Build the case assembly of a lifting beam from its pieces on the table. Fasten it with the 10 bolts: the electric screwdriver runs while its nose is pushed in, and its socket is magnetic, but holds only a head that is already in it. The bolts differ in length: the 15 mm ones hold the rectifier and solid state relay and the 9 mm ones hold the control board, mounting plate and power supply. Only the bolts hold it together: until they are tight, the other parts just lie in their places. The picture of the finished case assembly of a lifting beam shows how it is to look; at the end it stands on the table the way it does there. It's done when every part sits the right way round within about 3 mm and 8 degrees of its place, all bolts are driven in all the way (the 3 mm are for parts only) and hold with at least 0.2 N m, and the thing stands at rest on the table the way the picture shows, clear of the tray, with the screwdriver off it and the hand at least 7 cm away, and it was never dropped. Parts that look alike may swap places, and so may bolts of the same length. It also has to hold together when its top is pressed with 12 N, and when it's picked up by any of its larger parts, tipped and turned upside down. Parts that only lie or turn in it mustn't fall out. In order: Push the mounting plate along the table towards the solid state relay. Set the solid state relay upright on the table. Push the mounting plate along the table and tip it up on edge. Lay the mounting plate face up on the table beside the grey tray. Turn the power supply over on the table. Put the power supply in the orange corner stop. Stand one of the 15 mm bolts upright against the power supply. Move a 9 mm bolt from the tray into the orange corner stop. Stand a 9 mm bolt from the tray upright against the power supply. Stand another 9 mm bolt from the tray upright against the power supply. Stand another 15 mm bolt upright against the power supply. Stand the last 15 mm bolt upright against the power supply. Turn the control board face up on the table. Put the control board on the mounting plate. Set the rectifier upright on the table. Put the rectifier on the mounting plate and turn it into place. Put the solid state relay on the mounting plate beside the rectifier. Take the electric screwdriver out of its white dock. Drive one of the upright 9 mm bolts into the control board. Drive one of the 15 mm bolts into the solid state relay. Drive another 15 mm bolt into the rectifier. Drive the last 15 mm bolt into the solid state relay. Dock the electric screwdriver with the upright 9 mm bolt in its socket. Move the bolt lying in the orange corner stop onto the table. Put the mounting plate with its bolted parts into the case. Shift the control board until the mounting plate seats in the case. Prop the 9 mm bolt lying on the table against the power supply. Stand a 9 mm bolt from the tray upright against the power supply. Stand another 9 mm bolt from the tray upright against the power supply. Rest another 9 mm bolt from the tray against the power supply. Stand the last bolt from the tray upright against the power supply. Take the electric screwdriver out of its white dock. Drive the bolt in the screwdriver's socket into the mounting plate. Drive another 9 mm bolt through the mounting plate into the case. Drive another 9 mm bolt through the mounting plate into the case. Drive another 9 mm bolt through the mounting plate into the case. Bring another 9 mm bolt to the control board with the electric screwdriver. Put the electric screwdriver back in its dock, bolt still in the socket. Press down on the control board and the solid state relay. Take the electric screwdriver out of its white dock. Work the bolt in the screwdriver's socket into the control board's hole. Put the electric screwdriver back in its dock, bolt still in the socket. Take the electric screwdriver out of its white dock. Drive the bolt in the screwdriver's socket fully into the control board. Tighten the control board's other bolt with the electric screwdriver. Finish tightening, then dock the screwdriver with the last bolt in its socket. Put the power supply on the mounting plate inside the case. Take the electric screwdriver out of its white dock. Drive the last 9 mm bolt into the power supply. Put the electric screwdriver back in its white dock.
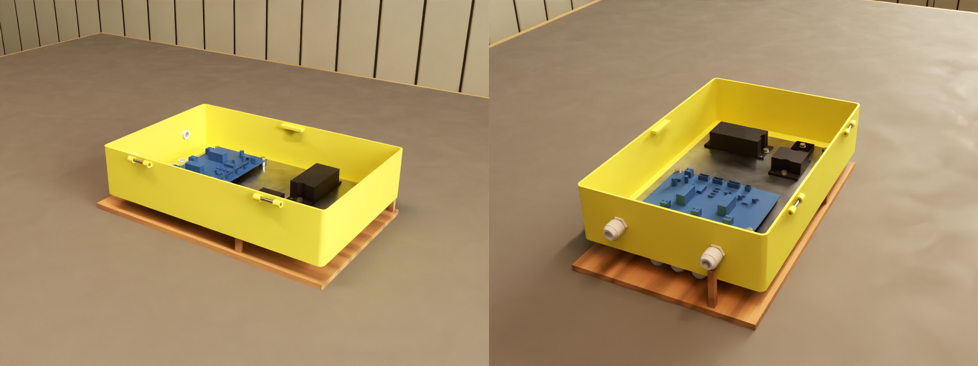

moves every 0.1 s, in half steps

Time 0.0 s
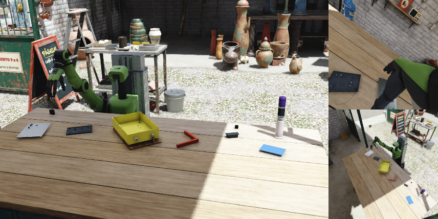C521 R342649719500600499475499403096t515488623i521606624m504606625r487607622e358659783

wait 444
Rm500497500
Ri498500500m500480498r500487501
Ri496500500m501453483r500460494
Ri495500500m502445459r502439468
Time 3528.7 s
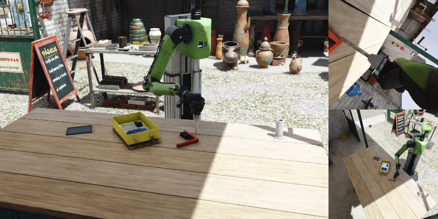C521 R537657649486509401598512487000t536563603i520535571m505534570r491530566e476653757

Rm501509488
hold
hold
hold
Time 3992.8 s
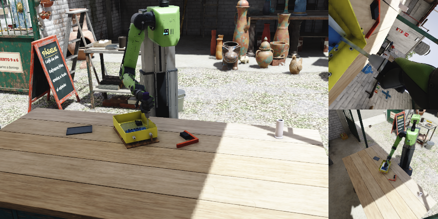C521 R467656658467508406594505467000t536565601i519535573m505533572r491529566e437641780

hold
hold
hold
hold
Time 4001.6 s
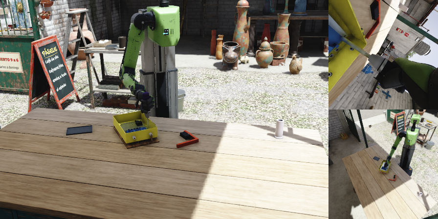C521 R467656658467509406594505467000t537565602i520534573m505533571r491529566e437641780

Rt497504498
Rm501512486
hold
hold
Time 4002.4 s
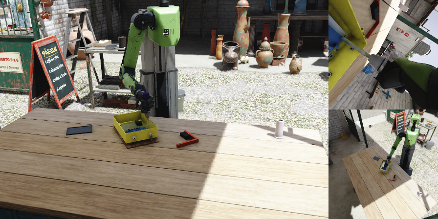C521 R467656658467509406594506467000t537565602i520534573m506533572r491529566e437641780

hold
Ri502510479m500512485
hold
hold
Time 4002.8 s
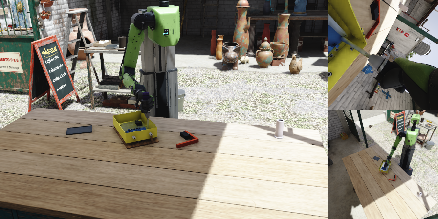C521 R467656658467509406594505467000t537565602i519535573m506533572r491529566e437641780

hold
hold
hold
hold
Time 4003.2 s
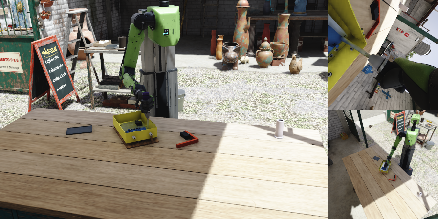C521 R467656658467509406594506467000t537565602i519535573m506533572r491529566e437641780

Rt496504498
hold
hold
hold
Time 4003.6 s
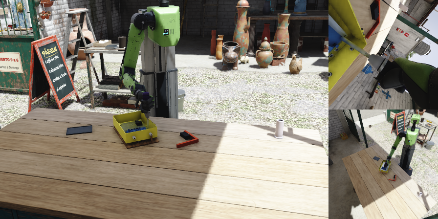C521 R467656658467509406594505467000t536565602i519535573m506533572r491529566e437641780

hold
hold
hold
Rt497504497
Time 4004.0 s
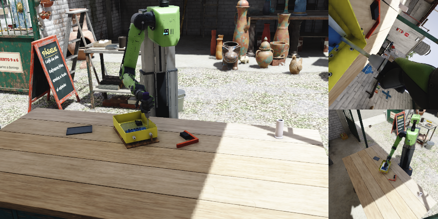C521 R467656658467509406594505467000t536565602i519535573m506533572r491529566e437641780

hold
R500502504502500499500
R497502504501500497500
R494504501505500497500t498504498m500512485r499515490
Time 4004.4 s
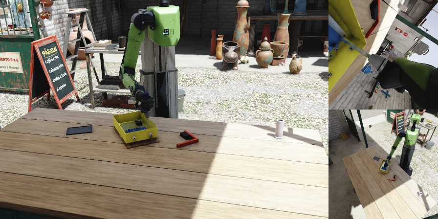C521 R466656658468508406595503468000t536565601i519534573m506533572r491530566e436641780

R495504498508502498500
R494504496510504498500
R493506494510504498500
R493506494510504498500
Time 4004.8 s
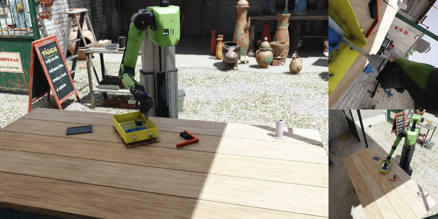C521 R465657657466512407594502466000t536565601i519534573m505533572r491530566e436640779

R493506494512504497500t498504498
R492508493512504497500
R493508494512504497500
Ri503510479
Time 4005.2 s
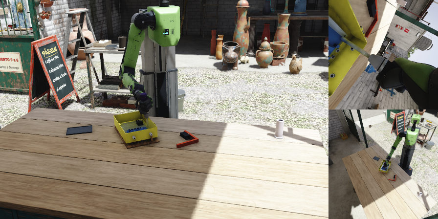C521 R464657656464516408593501464000t536565601i519534573m505533571r491530566e436640777

R495508503
hold
hold
hold
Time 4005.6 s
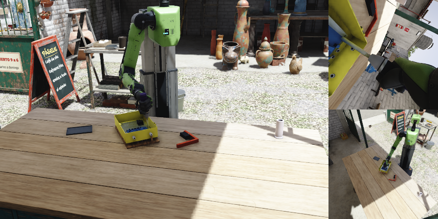C521 R464657655464517408593501463000t537565601i520534573m505533571r491529566e436640776

hold
hold
hold
hold
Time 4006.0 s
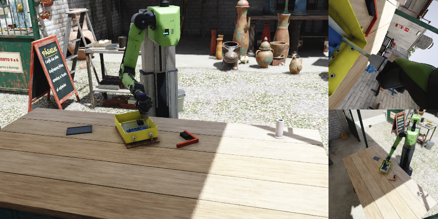C521 R464657655464517409593501463000t537565601i520534573m505533571r491530566e436640776

Rt497505498
hold
hold
hold
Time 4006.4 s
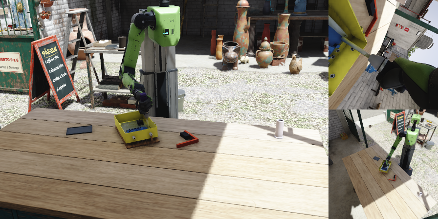C521 R464657655464517409593501463000t537565602i520534573m505533571r491529566e436640776

hold
Rr498515490
hold
hold
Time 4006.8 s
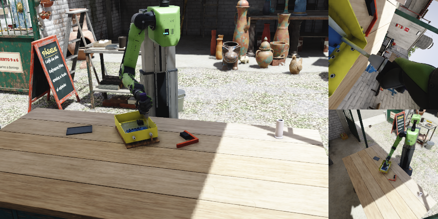C521 R464657655464517408593501463000t537565602i520534573m505533571r491529566e436640776

hold
hold
hold
hold
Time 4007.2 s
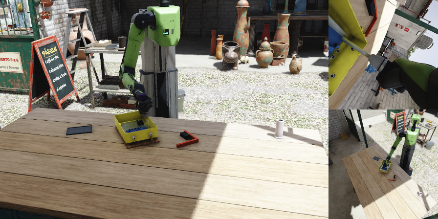C521 R464657655464517408593501463000t537565602i520534573m505533571r491529566e436640776

hold
Rt498506497
hold
hold
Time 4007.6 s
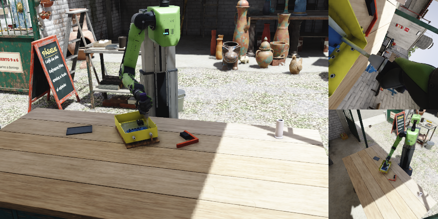C521 R464657655464517408593501463000t537565602i520534573m505533571r491529566e436640776

hold
hold
Rt497506496
hold
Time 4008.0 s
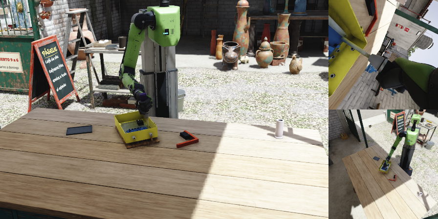C521 R464657655464517408593501463000t537565602i520534573m505533571r491529566e436640776

hold
Ri502510479
hold
Rt497505497
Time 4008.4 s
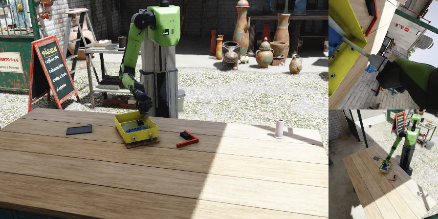C521 R464657655464517408593501463000t537566602i519534573m505533571r491529566e436640776

hold
hold
Rr499515490
hold
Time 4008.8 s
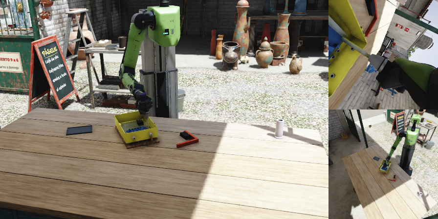C521 R464657655464517408593501463000t537566601i519534573m505533571r491529566e436640776

hold
hold
hold
hold
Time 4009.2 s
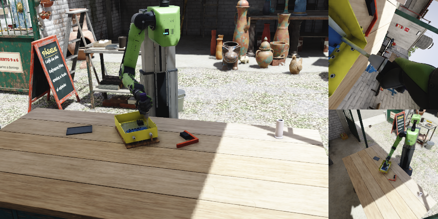C521 R464657655464517408593501463000t537566601i519534573m505533571r491529566e436640776

hold
hold
hold
Rt497504498
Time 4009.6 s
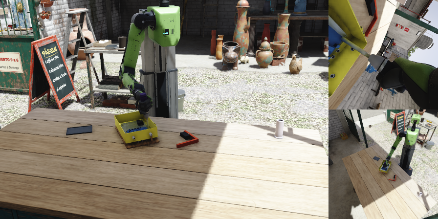C521 R464657655464517408593501463000t537566601i519534573m505533571r491529566e436640776

hold
hold
hold
Rr498515490
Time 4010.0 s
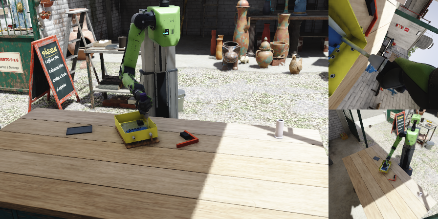C521 R464657655464517408593501463000t537565602i519534573m505533571r491529566e436640776

hold
hold
hold
hold
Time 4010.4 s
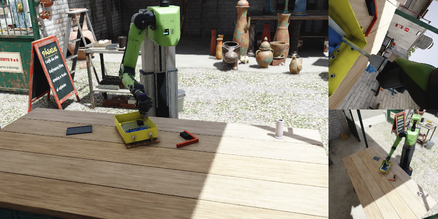C521 R464657655464517408593501463000t537565602i519534573m505533571r491529566e436640776

hold
hold
hold
hold
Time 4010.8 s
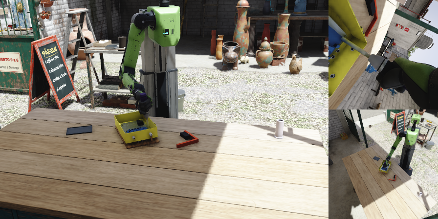C521 R464657655464517409593501463000t537565602i519534573m505533571r491529566e436640776

hold
hold
Ri503510479
hold
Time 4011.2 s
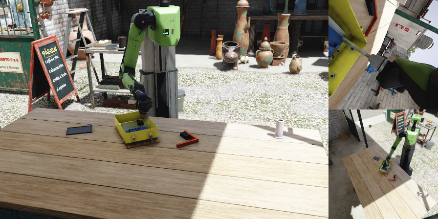C521 R464657655464517409593501463000t537565602i519534573m505533571r491529566e437640776

hold
hold
hold
hold
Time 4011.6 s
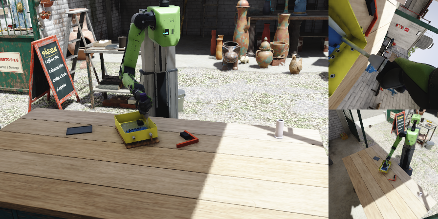C521 R464657655464517408593501463000t537565602i520534573m505533571r491529566e436640776

hold
Rr499515490
hold
hold
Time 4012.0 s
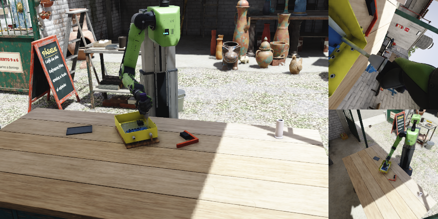C521 R464657655464517409593501463000t537565602i520534573m505533571r491529566e437640776

hold
hold
hold
hold
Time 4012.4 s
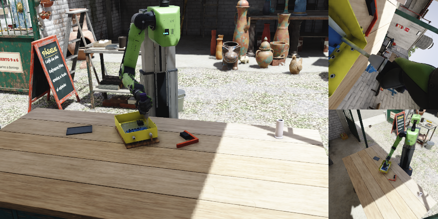C521 R464657655464517409593501463000t537565602i520534573m505533571r491529566e436640776

hold
hold
Rt497504498
hold
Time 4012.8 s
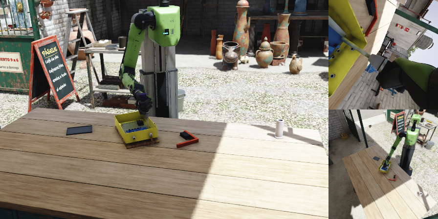C521 R464657655464517408593501463000t537565602i520534573m505533571r491529566e437640776

hold
Rr498515490
hold
hold
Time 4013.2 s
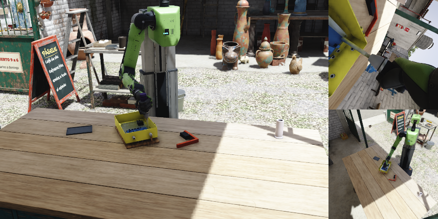C521 R464657655463517409593501463000t537565602i520534573m505533571r491529566e437640776

hold
hold
hold
hold
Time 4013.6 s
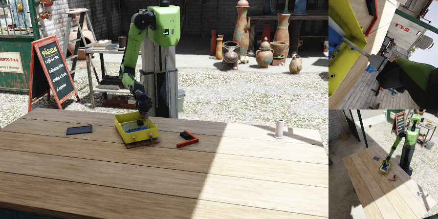C521 R464657655463517409593501463000t537565602i520534573m505533571r491529566e436640776

hold
hold
hold
hold
